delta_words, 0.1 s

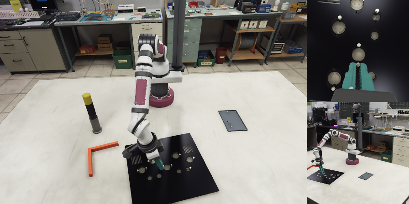R 8 644 415, 27 96 6, 22 0 -98, 6. Camera 675, -2 62 78, 100 3 0

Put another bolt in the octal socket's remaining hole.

R down 3 tipaway 0 close 6
